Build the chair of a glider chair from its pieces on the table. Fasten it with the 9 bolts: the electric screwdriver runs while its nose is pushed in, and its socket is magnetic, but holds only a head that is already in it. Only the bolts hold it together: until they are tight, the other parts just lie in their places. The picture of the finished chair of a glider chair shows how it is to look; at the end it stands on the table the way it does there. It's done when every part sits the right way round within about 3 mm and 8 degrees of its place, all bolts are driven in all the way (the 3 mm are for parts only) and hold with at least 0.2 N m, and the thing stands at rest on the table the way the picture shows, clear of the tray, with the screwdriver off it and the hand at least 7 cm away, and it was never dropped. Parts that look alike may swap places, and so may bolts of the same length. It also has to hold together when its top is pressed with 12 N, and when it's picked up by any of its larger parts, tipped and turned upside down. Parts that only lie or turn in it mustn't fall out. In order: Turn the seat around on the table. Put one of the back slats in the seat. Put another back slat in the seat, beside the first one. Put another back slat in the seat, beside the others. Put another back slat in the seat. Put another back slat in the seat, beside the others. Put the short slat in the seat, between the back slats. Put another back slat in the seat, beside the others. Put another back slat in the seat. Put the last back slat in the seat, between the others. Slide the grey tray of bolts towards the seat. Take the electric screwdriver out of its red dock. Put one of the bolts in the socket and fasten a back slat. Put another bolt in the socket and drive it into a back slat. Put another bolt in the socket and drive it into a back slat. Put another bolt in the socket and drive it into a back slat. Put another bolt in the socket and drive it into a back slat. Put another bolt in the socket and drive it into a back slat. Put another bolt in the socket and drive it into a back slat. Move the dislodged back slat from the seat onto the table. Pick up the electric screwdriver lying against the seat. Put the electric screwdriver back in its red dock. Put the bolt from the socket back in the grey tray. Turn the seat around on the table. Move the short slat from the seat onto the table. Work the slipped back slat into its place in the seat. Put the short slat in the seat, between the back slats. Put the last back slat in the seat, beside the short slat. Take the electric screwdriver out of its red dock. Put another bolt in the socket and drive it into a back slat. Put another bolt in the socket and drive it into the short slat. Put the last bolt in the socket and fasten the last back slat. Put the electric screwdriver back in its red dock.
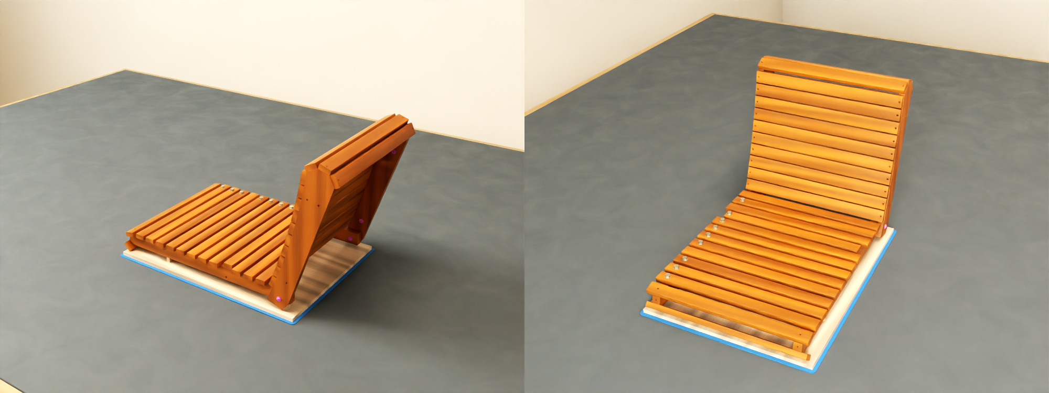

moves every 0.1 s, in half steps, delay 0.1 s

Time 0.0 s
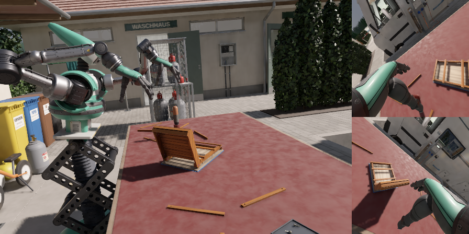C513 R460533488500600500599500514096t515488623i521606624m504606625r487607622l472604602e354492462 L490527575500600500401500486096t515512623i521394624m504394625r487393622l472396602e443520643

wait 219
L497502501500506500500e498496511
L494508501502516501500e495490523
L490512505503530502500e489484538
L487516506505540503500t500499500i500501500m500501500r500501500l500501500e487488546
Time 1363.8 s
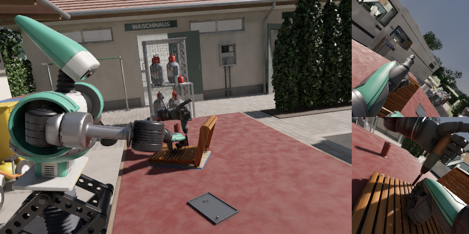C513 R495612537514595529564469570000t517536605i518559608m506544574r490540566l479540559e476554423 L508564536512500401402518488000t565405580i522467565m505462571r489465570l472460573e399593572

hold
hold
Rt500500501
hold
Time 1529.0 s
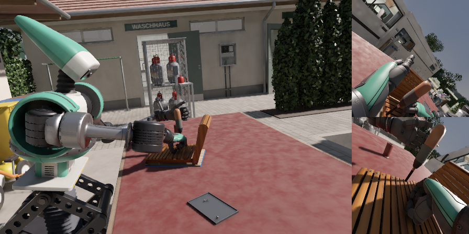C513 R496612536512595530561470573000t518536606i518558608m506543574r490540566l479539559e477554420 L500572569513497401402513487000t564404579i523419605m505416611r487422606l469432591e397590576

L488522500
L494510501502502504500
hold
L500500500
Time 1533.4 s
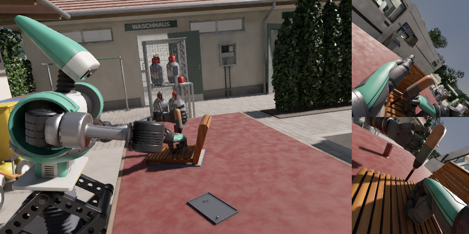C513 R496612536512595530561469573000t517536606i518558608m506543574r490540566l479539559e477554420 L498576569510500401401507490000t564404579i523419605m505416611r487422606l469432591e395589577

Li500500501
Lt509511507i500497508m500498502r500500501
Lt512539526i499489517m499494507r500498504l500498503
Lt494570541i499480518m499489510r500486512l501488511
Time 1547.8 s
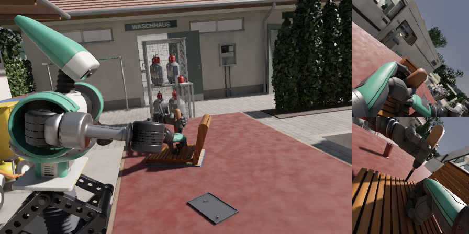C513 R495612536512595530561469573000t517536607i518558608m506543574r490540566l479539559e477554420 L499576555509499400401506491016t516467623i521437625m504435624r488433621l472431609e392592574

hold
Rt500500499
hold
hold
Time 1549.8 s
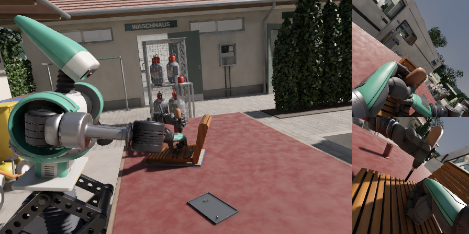C513 R495611536512595530561469573000t518536606i518558608m506543574r490540566l479539559e477553420 L500576555509500400401506491008t516463622i521440624m504439624r487435621l473431609e393592574

L505500508499498504500
Lm500506498
L504500505499500504500t503474488
L505500503
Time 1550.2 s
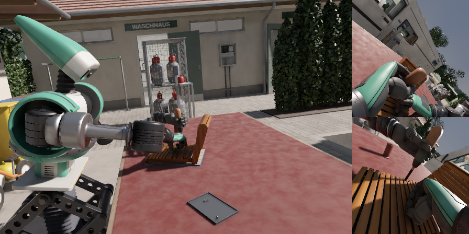C513 R495611536512595530561469573000t518537606i518558608m506543574r490540566l479539559e477553420 L500576555510500400401505490007t515463622i521441624m504440623r487435621l472431609e393592574

Rt499497501 L505500503499500504500i500511496m500504498
L505500503r501503499
hold
hold
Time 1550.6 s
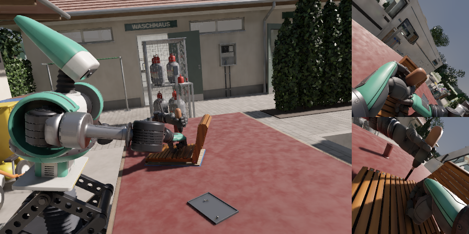C513 R495611536512595530561469573000t517536606i518558608m506543574r490540566l479539559e477553420 L500576555509500400400503491006t515463622i521442624m504441623r488436621l473430609e393591575

hold
Ll500505500
Lt503475489
hold
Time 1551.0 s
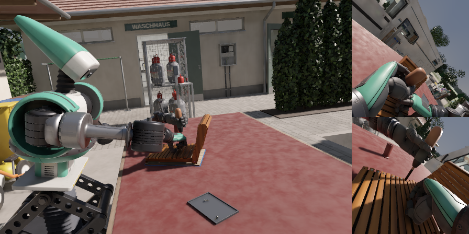C513 R495611536512595530561469573000t517536606i518558608m506543574r490540566l479539559e477553420 L500576555509500400400503491006t515462622i521442623m504441623r488436621l473430609e393591575

hold
Rt500496501
Lr500502500
hold
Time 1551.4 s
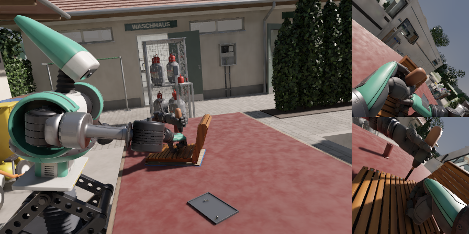C513 R496611536512595530561469573000t518536606i518558608m506543574r490540566l479539559e477553420 L500576555509500400400503491005t515462622i521442623m504441623r488436621l472431609e393591575

Rt499497501
Lr500503499
Ll501506499
hold
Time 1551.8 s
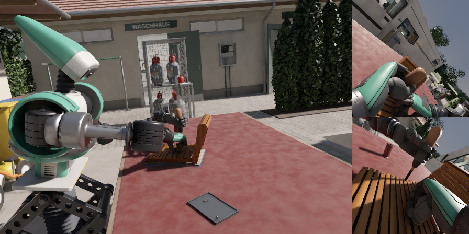C513 R496611536512595530561469573000t518536605i518558608m506543574r490540566l479539559e477553420 L500576555509500400400503491004t515462622i521443623m504442623r488437621l472431609e393591575

Lt504476489r500502500
hold
Rt500497500 Ll500505500
Lr500503499
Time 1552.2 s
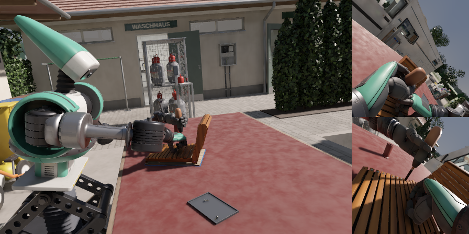C513 R495611536512595530561469573000t518536605i518558608m506543574r490540566l479539559e477553420 L500576555509500400400503491004t516461622i521443623m504442622r488438621l473431609e393591575

Lm500502500
Ll501506499
hold
hold
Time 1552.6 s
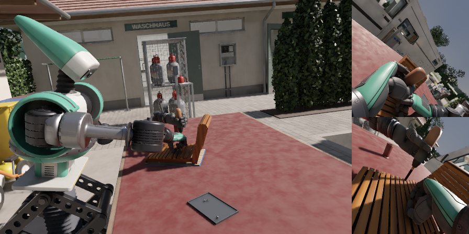C513 R496611536512595530561469573000t518536604i518558608m506543574r490540566l479539559e477553420 L500576555509500400400503491003t516461622i521443623m504443623r488439621l473431609e393591575

Rt499497501
hold
hold
Lr500502500
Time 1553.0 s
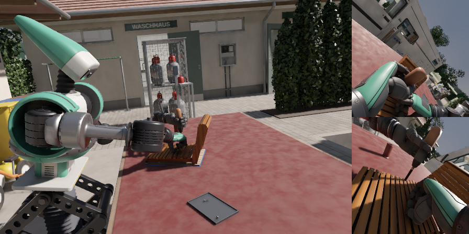C513 R496611536512595530561469573000t518536604i518558608m506543574r490540566l479539559e477553420 L500576555509500400400503491003t516461622i521443623m504443623r488439621l473431609e393591575

Rt499496502
hold
Lr500503499
hold
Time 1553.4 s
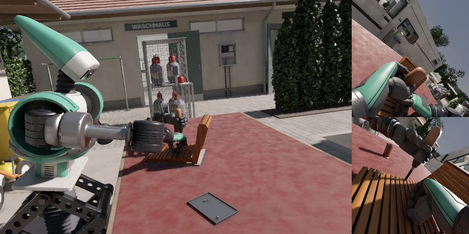C513 R496611536512595530561469573000t517536604i518558608m506543574r490540566l479539559e477553420 L500576555509500400400503491003t516461622i521443623m504443623r488439621l473431609e393591575

hold
Lt503477490i499509497m500501499l500505499
Rt500496501
hold
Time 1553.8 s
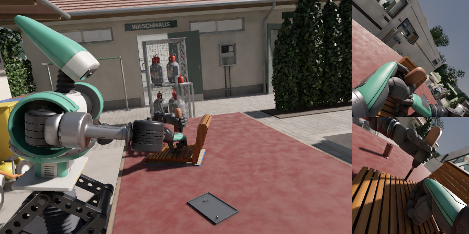C513 R496611536512595530561469573000t517536604i518558608m506543574r490540566l479539559e477553420 L500576555509500400400503491003t516461622i521443623m504444622r487440621l473431609e393591575

hold
Rt500495502
hold
hold
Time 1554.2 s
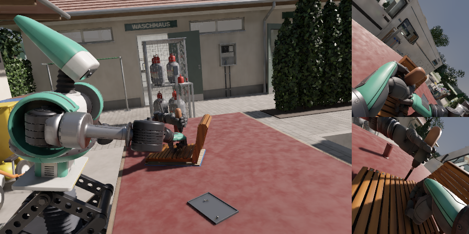C513 R496611536512595530561469573000t518535604i518558608m506543574r490540566l479539559e477553420 L500576555509500400400503491003t516461622i521443623m504444622r487440621l473431609e393591575

hold
hold
Rt499495502
hold
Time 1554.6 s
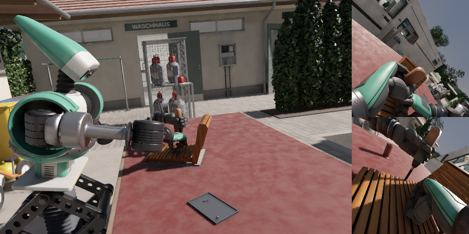C513 R496611536512595530561469573001t518535604i518558608m506543574r490540566l479539559e477553420 L500576555509500400400503491003t516461622i521443623m504444622r487440621l473431609e393591575

Rt499494502
hold
Rt499493503
Rt499493503
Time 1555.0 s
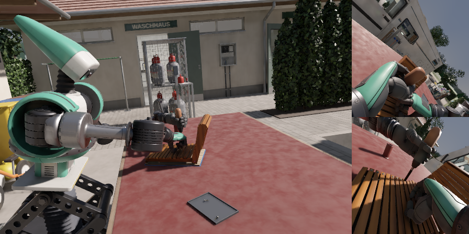C513 R496611536512595530561470573002t517534604i518558608m506543574r490540566l479539559e477553420 L500576555509500400400503491003t516461622i521443623m504444622r487440621l473431609e393591575

Rt500494502 Lt502478491
Rt499492503
Rt500494502
Rt499491503
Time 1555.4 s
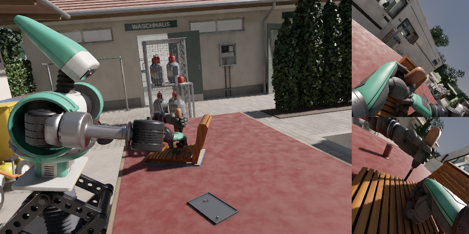C513 R496611536511595530561470573004t517531605i518558608m506543574r490540566l479539559e477553420 L500576555509500400400503491006t516463623i521441624m504443622r487439621l473430609e393591575

Rt500499500 Lt503473487i499513495m500503499l500503500
Rt500505499
Rt500507499 Li500511496
Rt501507499 Lt503476489
